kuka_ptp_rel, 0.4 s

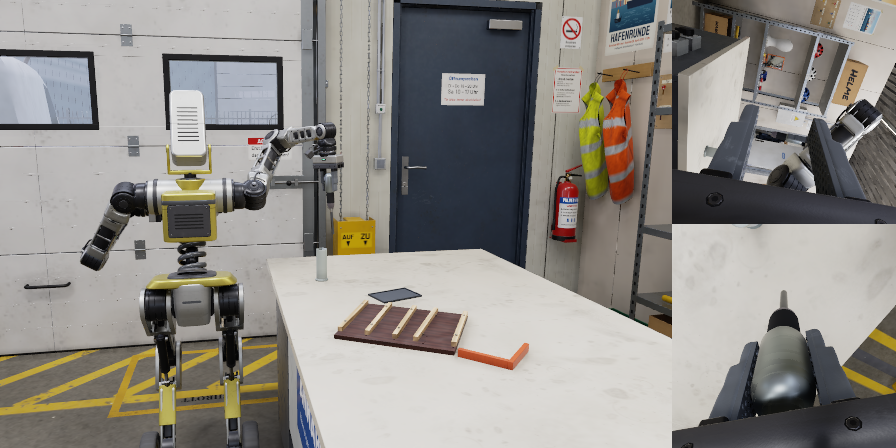R joints 128 18 48 114 49 95 80, 26 -502 1083, 1 -7 -100, 75 66 -4, 35. L joints 22 29 -10 111 -65 71 36, 399 73 971, 0 -100 0, 0 0 100, 40. Torso joints 307. Base. Camera -1936 -118 1301, 96 -20 -17, -20 -98 0

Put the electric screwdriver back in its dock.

R: PTP_REL {A1 8.55, A2 6.84, A3 -9.70, A4 1.05, A5 -5.96, A6 -3.33, A7 -4.66}
R: GRIP(25.2)
